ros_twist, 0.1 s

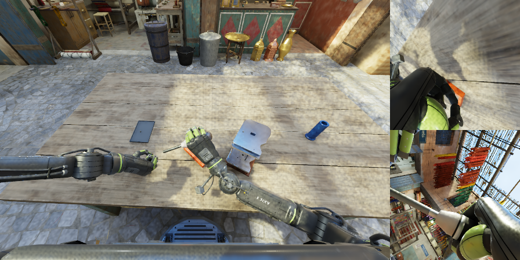R 436 21 160, 93 31 -19, -2 57 82, 0, tips 15 40 123, 21 48 124, 5 46 122, -12 47 122, -27 46 107. L 384 171 87, 87 -30 -39, 48 67 57, 0, tips 17 -39 107, 19 -52 108, 7 -45 63, -10 -44 56, -22 -42 51. Base. Head 0 50. Camera 98 1 582, 64 0 -77, 0 -100 0

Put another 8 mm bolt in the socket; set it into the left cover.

right_twist: {linear: {x: 0.000, y: 0.000, z: 0.000}, angular: {x: 0.00, y: 0.00, z: 0.00}}
right_gripper: {position: 0.000}
right_thumb: {thumb_x: 0.000, thumb_y: 0.000, thumb_z: 0.000}
right_index: {index_x: 0.000, index_y: 0.000, index_z: 0.000}
right_middle: {middle_x: 0.000, middle_y: 0.000, middle_z: 0.000}
right_ring: {ring_x: 0.000, ring_y: 0.000, ring_z: 0.000}
right_little: {little_x: 0.000, little_y: 0.000, little_z: 0.000}
left_twist: {linear: {x: -0.024, y: -0.021, z: 0.006}, angular: {x: 0.18, y: -0.11, z: -0.34}}
left_gripper: {position: 0.000}
left_thumb: {thumb_x: 0.000, thumb_y: 0.000, thumb_z: 0.000}
left_index: {index_x: 0.000, index_y: 0.000, index_z: 0.000}
left_middle: {middle_x: 0.000, middle_y: 0.000, middle_z: 0.000}
left_ring: {ring_x: 0.000, ring_y: 0.000, ring_z: 0.000}
left_little: {little_x: 0.000, little_y: 0.000, little_z: 0.000}
cmd_vel: {linear: {x: 0.000, y: 0.000}, angular: {z: 0.00}}
head: {pan: 0.00, tilt: 0.00}
